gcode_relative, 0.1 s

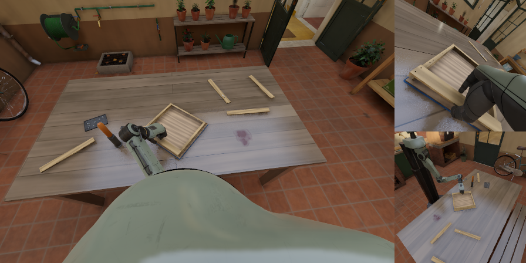R 603 118 54, -1 -2 -100, 66 -75 1, 24, tips 20 26 149, 20 86 150, 8 52 90, -13 48 80. Base. Head -12 57. Camera 99 -15 836, 54 -12 -84, -21 -98 0

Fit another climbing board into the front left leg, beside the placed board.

G91 G1 X0.0 Y0.0 Z1.5 A0.0 B0.0 C0.0 S23.9
